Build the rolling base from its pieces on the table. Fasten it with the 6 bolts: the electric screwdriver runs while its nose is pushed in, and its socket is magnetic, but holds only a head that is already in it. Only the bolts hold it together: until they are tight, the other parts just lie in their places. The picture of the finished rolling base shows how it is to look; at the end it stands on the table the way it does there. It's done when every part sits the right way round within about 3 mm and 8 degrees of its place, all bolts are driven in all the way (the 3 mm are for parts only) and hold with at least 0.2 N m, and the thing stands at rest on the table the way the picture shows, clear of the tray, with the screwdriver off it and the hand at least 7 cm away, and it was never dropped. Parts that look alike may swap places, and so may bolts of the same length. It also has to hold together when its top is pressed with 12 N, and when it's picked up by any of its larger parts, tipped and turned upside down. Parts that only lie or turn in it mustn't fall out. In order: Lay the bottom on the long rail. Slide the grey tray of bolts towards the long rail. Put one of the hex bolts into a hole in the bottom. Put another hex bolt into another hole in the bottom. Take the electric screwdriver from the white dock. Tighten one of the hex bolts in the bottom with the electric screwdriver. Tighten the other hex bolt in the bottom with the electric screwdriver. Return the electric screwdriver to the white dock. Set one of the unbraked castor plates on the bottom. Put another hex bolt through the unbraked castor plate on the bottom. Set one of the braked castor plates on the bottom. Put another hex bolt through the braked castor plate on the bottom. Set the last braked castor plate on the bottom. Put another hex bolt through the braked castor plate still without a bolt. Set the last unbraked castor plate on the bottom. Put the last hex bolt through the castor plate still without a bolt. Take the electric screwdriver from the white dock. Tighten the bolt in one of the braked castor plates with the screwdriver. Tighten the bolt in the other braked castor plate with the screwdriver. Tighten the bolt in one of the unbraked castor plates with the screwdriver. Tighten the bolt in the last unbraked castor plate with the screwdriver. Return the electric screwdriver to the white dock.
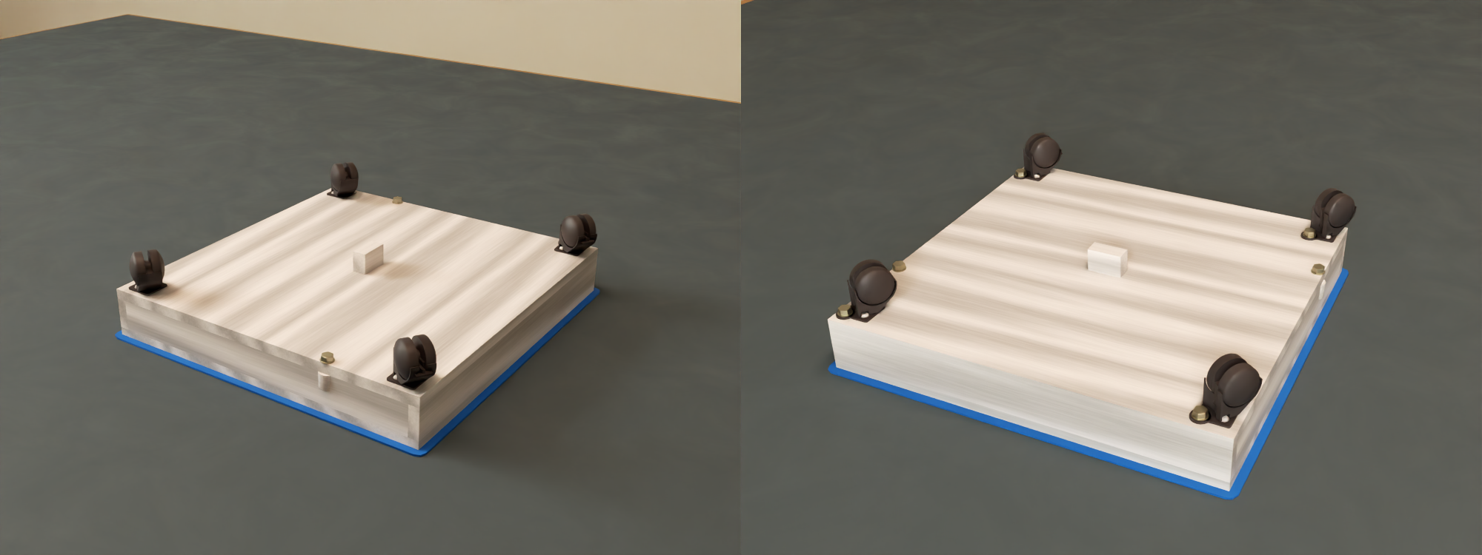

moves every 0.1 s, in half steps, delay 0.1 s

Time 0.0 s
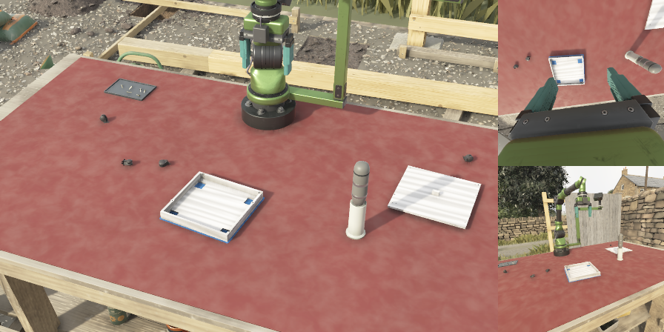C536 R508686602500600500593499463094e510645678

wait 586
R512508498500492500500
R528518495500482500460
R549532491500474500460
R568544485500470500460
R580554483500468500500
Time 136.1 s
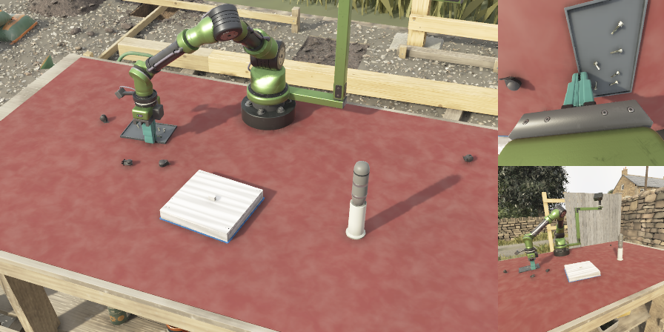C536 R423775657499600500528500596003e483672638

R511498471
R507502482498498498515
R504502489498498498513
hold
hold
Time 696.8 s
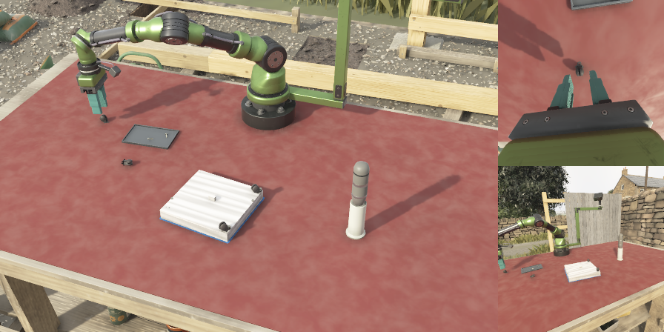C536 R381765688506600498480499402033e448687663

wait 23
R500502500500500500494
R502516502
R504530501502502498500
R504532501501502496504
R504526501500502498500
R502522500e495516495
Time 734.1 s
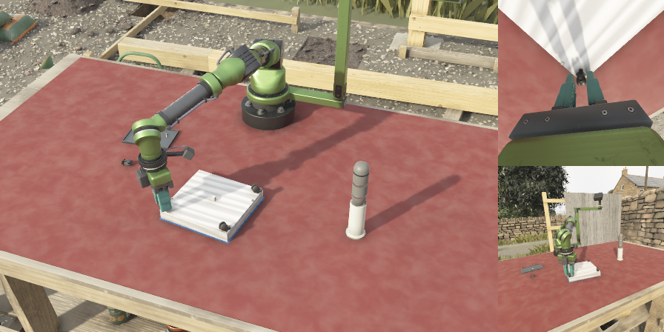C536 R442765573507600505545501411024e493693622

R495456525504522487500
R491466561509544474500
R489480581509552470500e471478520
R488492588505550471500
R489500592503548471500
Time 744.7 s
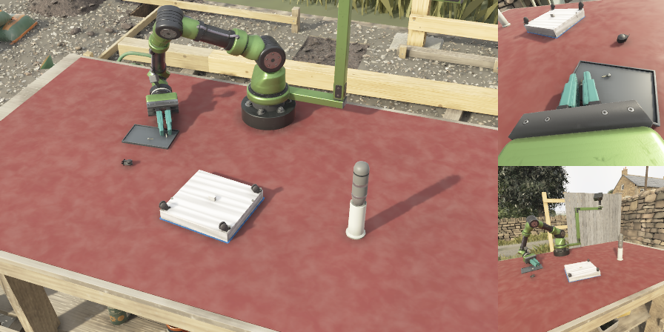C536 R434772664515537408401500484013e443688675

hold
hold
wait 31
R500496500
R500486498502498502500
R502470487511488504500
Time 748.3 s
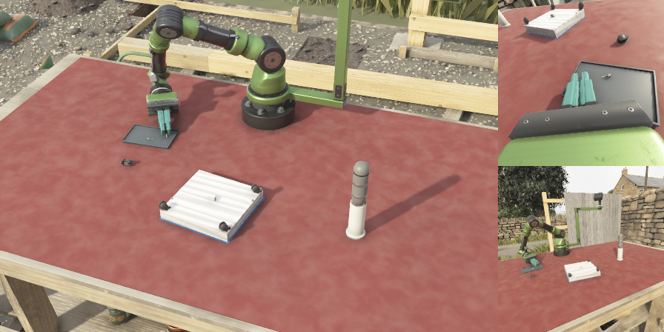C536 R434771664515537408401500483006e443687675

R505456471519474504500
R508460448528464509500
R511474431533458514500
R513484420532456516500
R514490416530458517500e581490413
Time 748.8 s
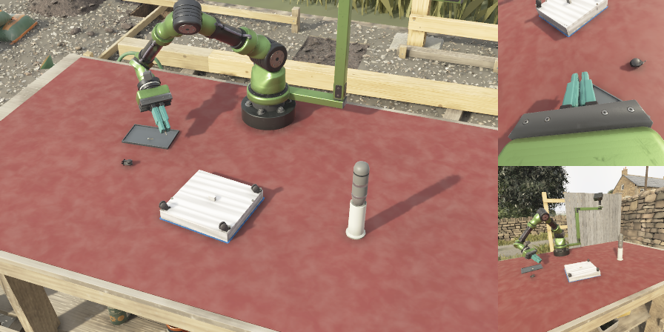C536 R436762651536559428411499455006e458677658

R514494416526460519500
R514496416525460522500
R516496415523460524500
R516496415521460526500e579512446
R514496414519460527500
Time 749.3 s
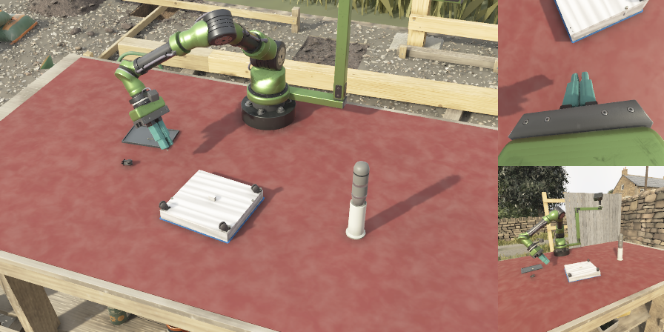C536 R440761627543582462436498423006e480675638

R514496414517460527500
R514496416514460530500
R514496414512460532500
R516496411508458533500
R516496413507456535500e561526476
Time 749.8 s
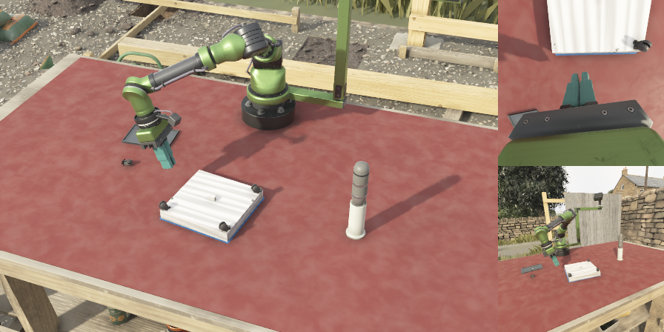C536 R444759603526596490471498404006e499680627

R516498413505456536500
R516502411501456538500
R513508416497454539500
R510516425493454538500
R505522450493464530500
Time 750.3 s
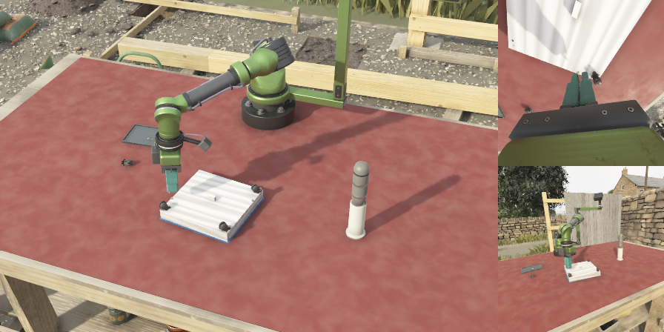C536 R447760579492600497515498401006e515687622

R500524478496478519500e532520496
R499516494498490509500
R500506500498496502500
hold
hold
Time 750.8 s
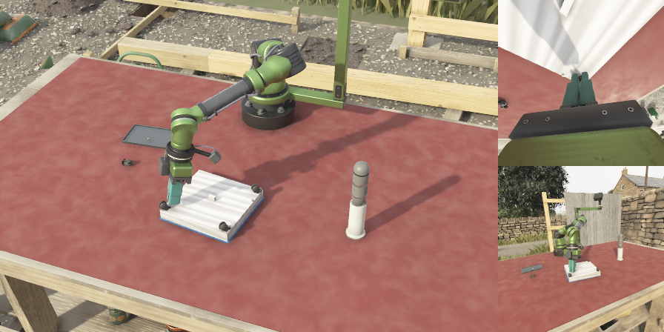C536 R448764574480598492530498405006e522691621

hold
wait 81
R498504500
R498510500
R498510500
R498508502
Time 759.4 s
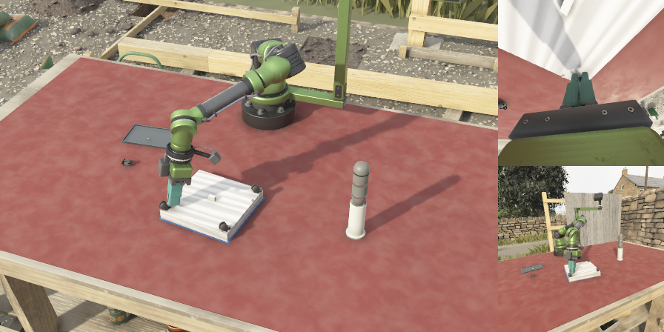C536 R447765574481598492530498405006e522691621

R498506502
R500504500
R500504500
R500504500
hold
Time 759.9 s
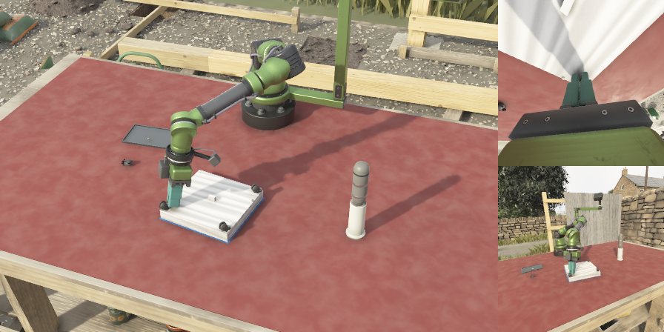C536 R447767575481598492530498405006e522692621

hold
hold
hold
hold
hold
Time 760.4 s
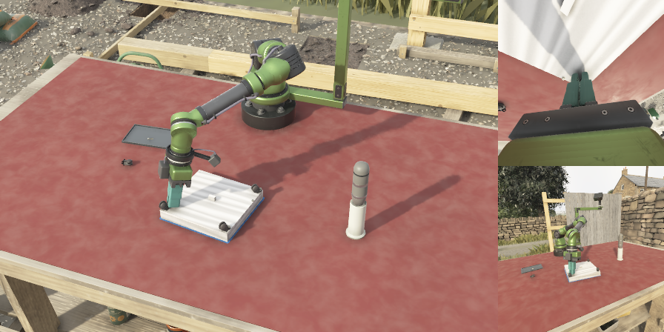C536 R447767575481598492530498405006e522692621

hold
hold
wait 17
R500502500
R502504500
R500506500
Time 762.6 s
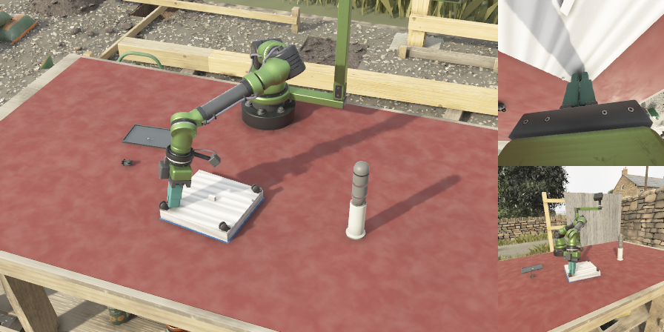C536 R447767575481598492530498405006e522692621

hold
hold
R500500500500500500514
hold
hold
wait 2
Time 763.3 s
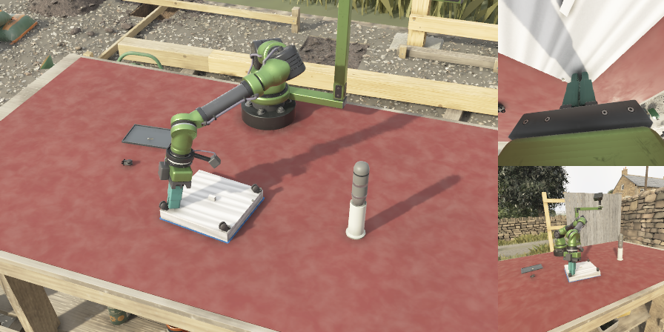C536 R447768575481598492530498405018e522693621

hold
hold
hold
hold
hold
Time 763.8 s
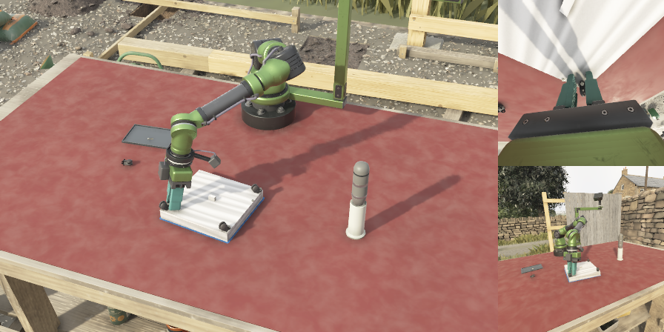C536 R447768575481598492530498405020e522693621

hold
hold
hold
hold
hold
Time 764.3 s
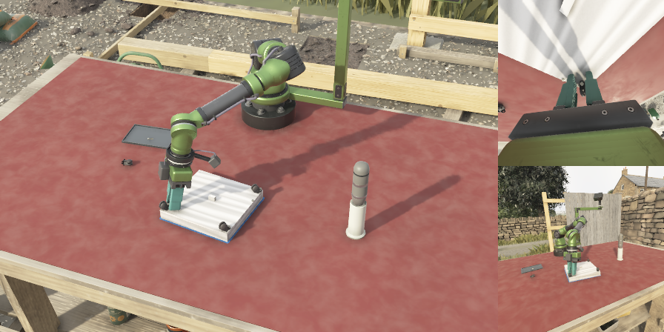C536 R447768575481598492530498405020e522693621

hold
hold
hold
hold
hold
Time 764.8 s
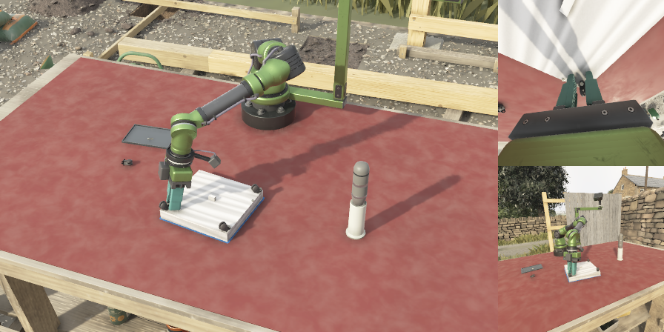C536 R447768575481598492530498405020e522693621

hold
hold
hold
hold
hold
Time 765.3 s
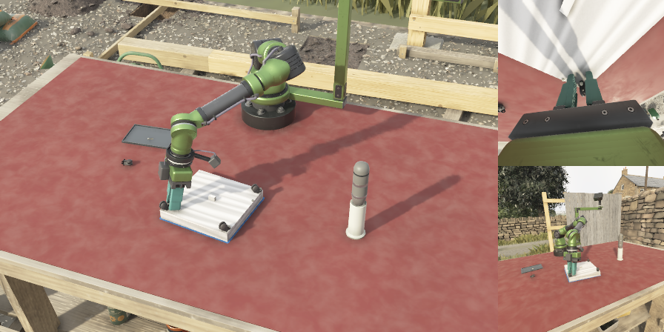C536 R447768575481598492530498405020e522693621

hold
hold
hold
hold
hold
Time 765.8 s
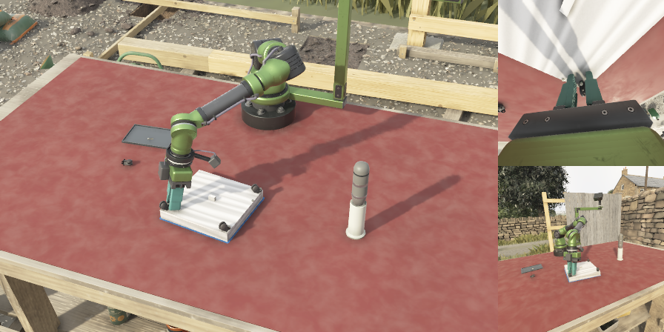C536 R447768575481598492530498405020e522693621

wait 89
R502494500
R504488501500500500513
R506474511503486493500
R506460521507466482500
R493464538516448475500
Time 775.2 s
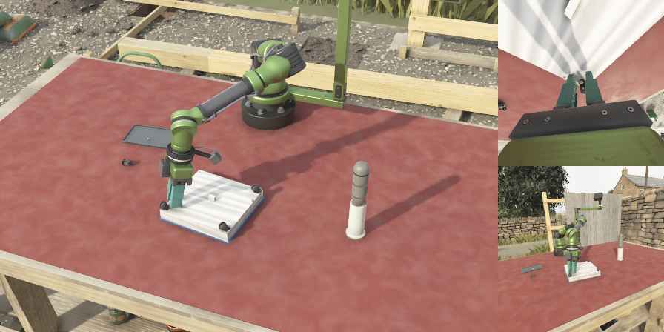C536 R448765576483598492534498406020e521690622

R477478551523432469500
R465490560529424468500e401494507
R459498563531424472500
R457504563536424477500
R455502564539424482500
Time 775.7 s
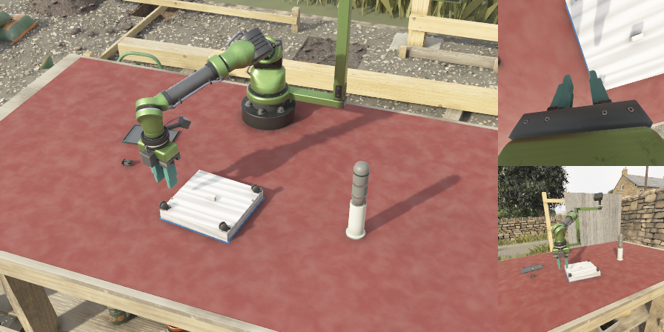C536 R442759590509599512583499444033e499683625

R455504565541424490500
R453504564542424496500e500524488
R453504564543424502500
R455504564542422508500
R453504564539422515500
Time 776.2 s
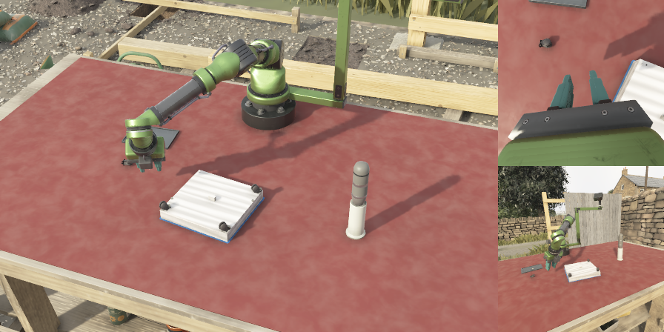C536 R429760608493585552599500513033e492690624

R453506562538424519500
R454510560533428524500e580496495
R457518553527432525500
R465520539518448521500
R476520523509468515500
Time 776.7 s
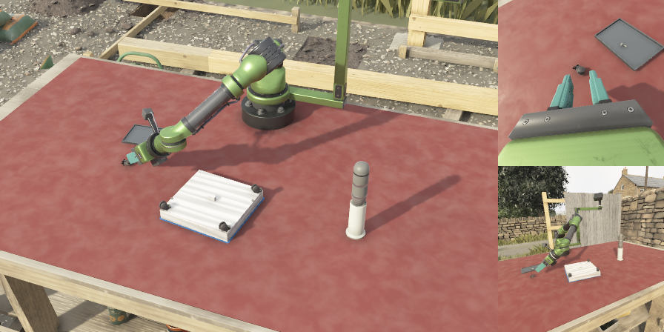C536 R417764624440559554567500575033e511688622

R488514510503484507500
hold
R500500502
R500500502
hold
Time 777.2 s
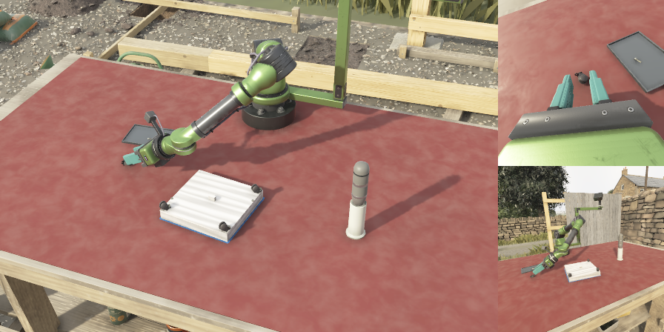C536 R413766628428552546554500584033e516692620

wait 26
R500502500500500500494
R493510505500496502500
R484520511501494504500
R484524511500494502504
R486522511500494502500
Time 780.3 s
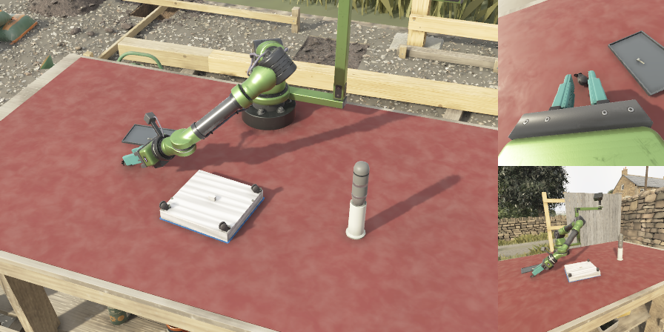C536 R412769629426551545552501585027e515694619

R487516509500494502500
R491512506500494502500
R494508503
hold
R498502500500500500473
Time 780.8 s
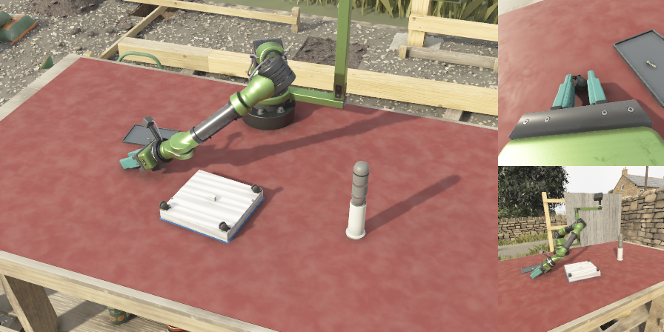C536 R409773631424549542548501588027e515699618

hold
hold
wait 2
R500502500
hold
hold
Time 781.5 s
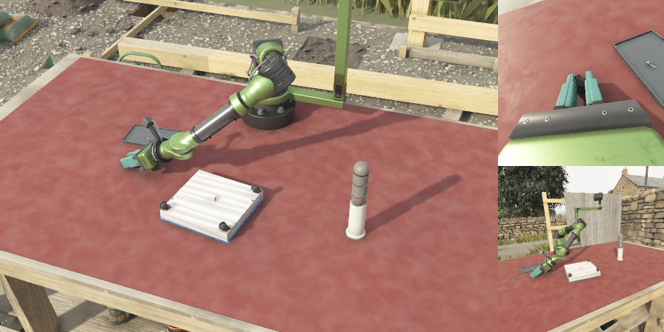C536 R409773631424549542548501588020e515699618

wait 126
R500500500
R500494500
R505482503500504498500
R523470516497518493500
R545464532491536487500
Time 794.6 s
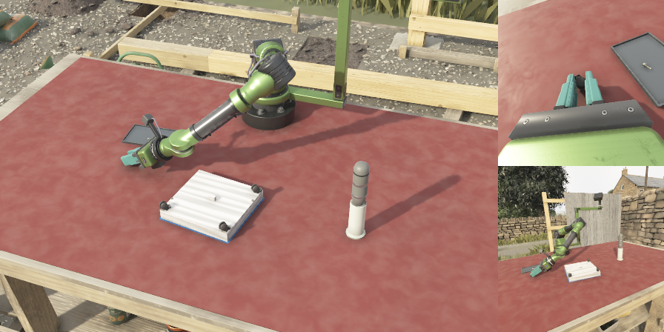C536 R410770632426551544551501586020e515697618

R570468538487552484500
R592478535482564481500e491442530
R604486523478568482500
R607492508477570484500
R608496490475570488500
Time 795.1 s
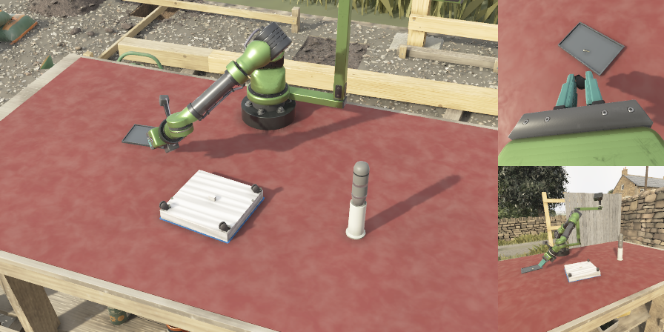C536 R433763640464569563588502548020e513680626

R605498474472570491500
R600500459471572495500e503478516
R592500448471574497500
R581500436470574504500
R571500423469578508500e520490510
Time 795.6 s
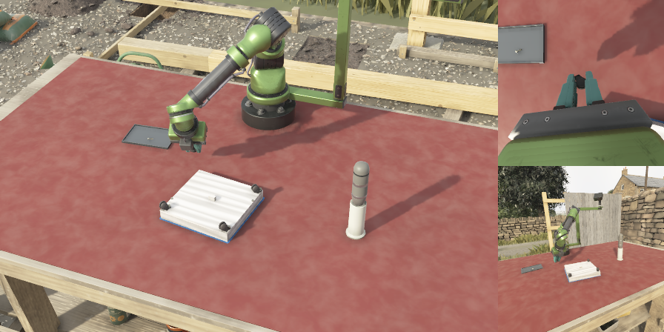C536 R459763629508586550598501482020e513673632

R555496416470582514500
R540494413471584518500
R522496414472584524500e545508500
R504496424477584529500
R488494437484584532500
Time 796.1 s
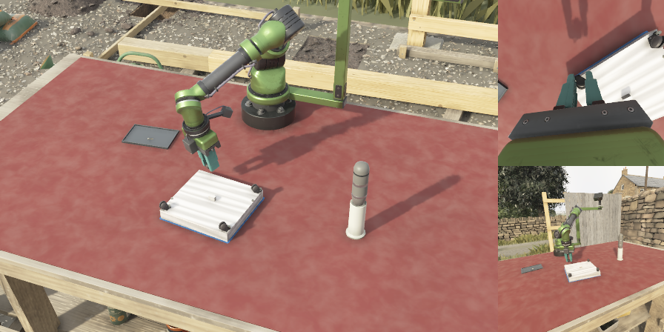C536 R471762607517598513556501417020e521672633

R478492451488584533500e564546484
R472492469493584536500
R469492486499584537500
R471496506505584536500
R476502525510582533500e543586478
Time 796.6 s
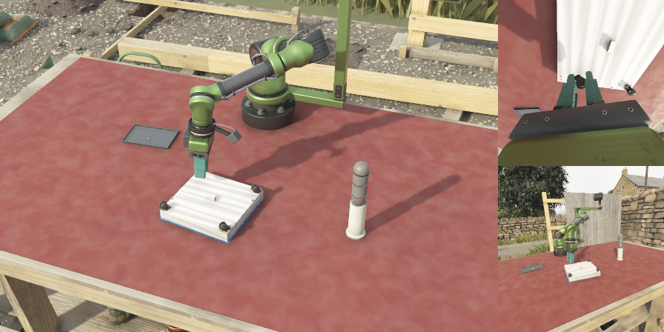C536 R464760598489599504477501403020e538685629

R487510539516580530500
R496518544517572525500
R501524536514552518500
R503522524508532509500
R502514512505514503500
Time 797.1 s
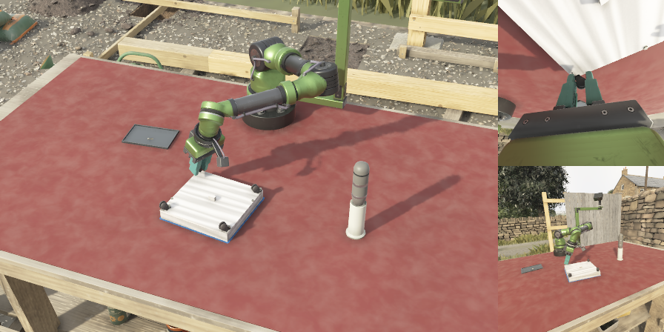C536 R462764607477593528424501435020e545706624

hold
hold
hold
hold
hold
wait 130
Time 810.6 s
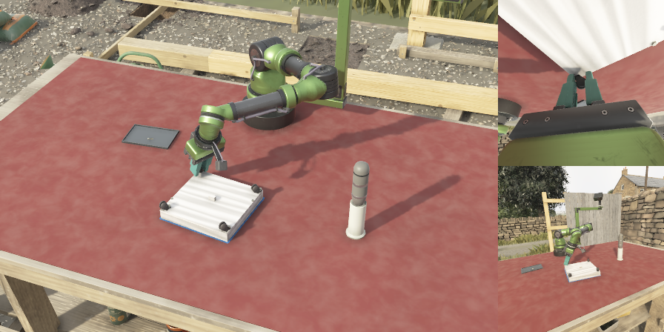C536 R462765608477592530422501438020e545708624

hold
hold
hold
hold
hold
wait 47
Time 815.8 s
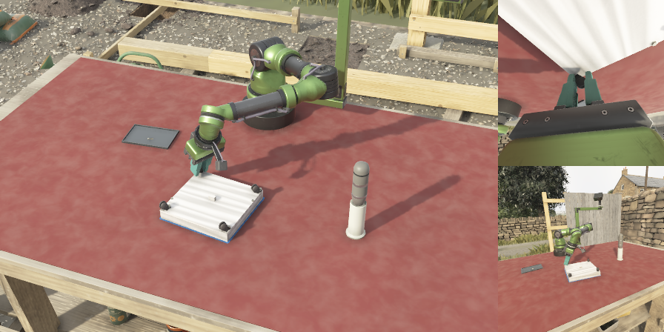C536 R462765608477592530422501438018e545708624

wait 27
R500500500500508500500
R498500502500522502500
R496500503503530504500
R496500503503530504500e481518487
R498500502503522504500
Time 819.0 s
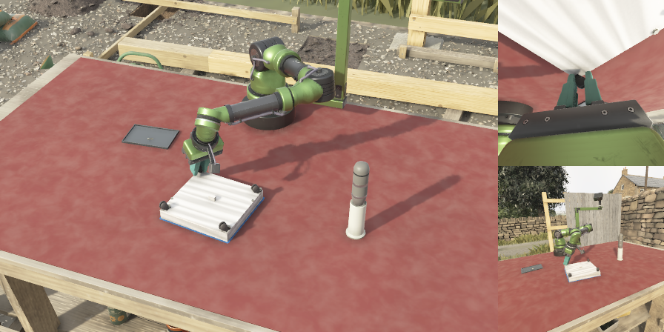C536 R462765608481592535412500452018e543709622

hold
R500500500500502500500
hold
hold
hold
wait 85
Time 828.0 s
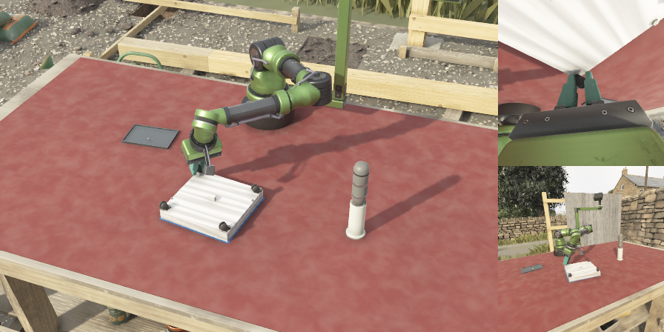C536 R461765609483591537409500458018e541711621

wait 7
R500504500
R500508500
R500508500
R500506500
R500504500
R500504500
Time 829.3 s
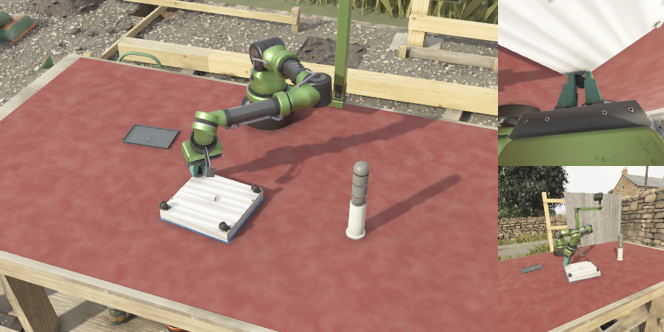C536 R461766609483591537409500458018e541712621

R500504500
R500504500
hold
hold
hold
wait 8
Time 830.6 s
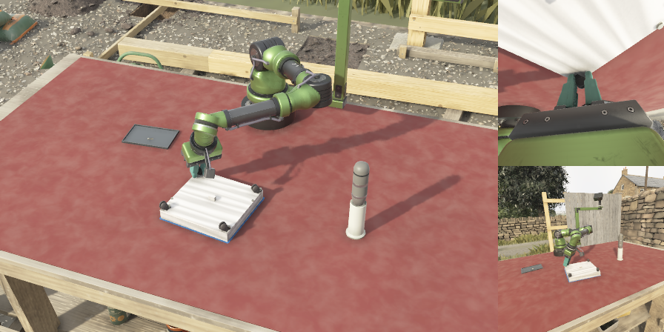C536 R461767609483591537409500458018e541713621

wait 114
R500504500500500500515
R500504500500500500508
hold
hold
hold
hold
hold
hold
hold
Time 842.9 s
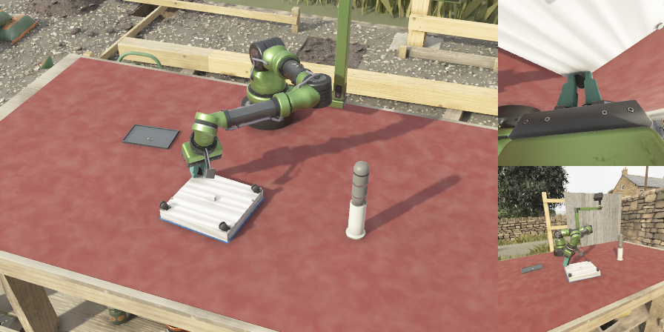C536 R462767608483591537409500458023e541713621

hold
hold
hold
hold
hold
hold
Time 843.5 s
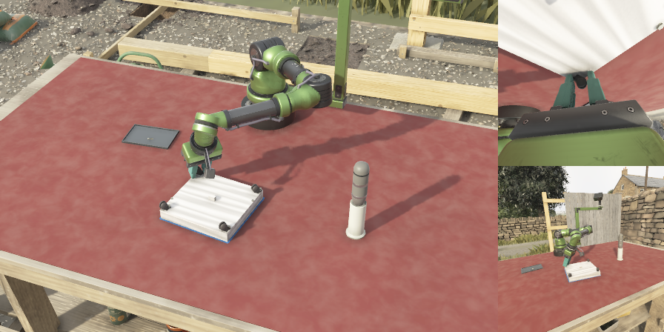C536 R462767608483591537409500458026e541713621

hold
hold
hold
hold
hold
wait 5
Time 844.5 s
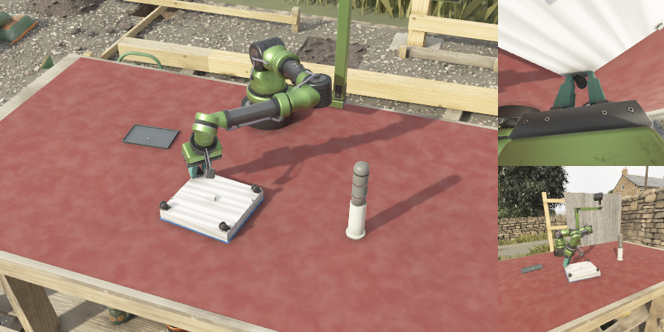C536 R462767608483591537409500458026e541713621

hold
hold
hold
hold
hold
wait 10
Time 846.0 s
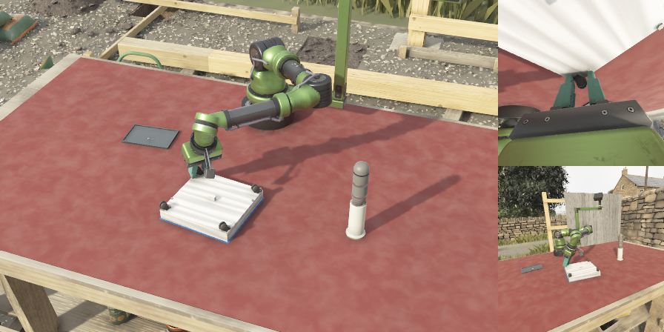C536 R462767608483591537409500458026e541713621

hold
hold
hold
hold
hold
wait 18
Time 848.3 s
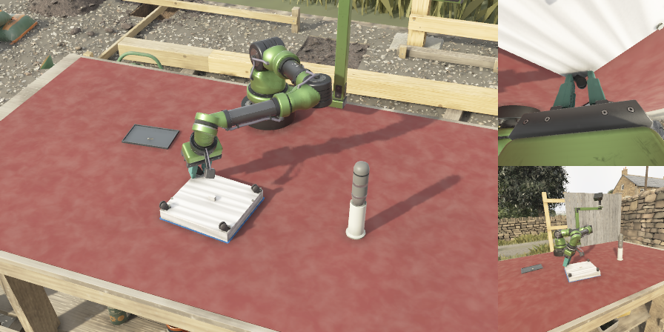C536 R462767608483591537409500458026e541713621

hold
hold
hold
hold
hold
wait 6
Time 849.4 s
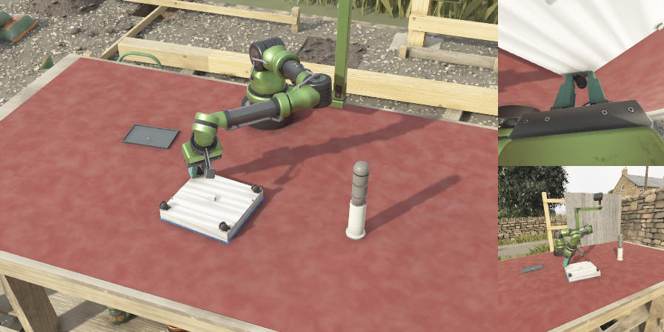C536 R462767608483591537409500458026e541713621

hold
hold
hold
hold
hold
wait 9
